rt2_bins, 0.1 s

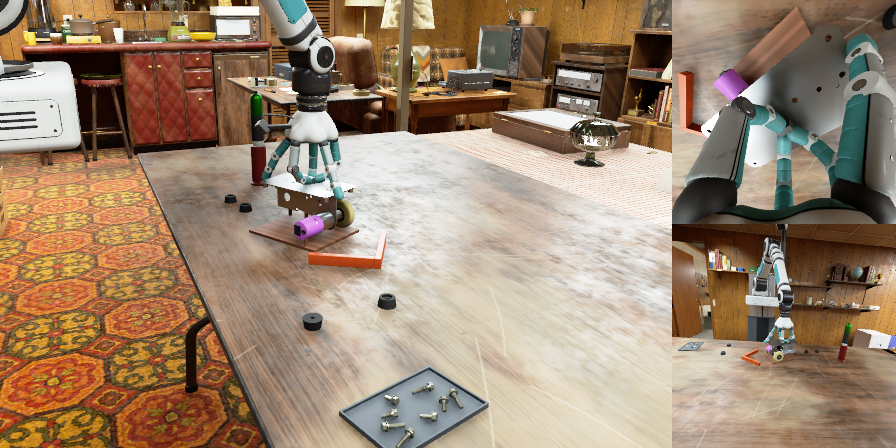R 585 212 102, -1 1 -100, 89 46 -1, 6, tips 0 -10 133, 97 -31 141, 7 9 133, -7 9 133, -98 -31 141. Base. Camera 167 -860 437, 38 86 -35, 92 -40 0

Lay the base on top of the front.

0 128 128 128 128 128 128 255 128 128 128 128 128 128 128 128 128 128 128 128 128 128 128 128 128 128
